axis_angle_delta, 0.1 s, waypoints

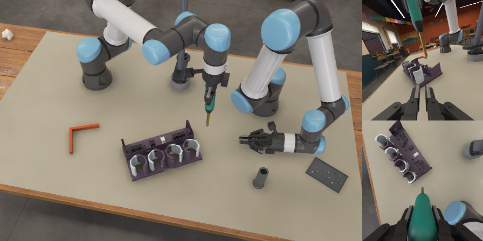R 343 179 1097, -1 0 -100, -100 8 1, 36. L 365 339 886, 3 -99 -14, -97 1 -25, 10. Camera 1122 219 2011, -58 -11 -81, -19 98 0

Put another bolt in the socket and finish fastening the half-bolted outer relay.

right position: -1.3 -4.8 -1.4; rotation: -0.40 -0.09 -0.91 1.0; gripper: 2.6
left position: 0.8 5.4 -0.8; rotation: 0.59 -0.80 -0.13 22.3
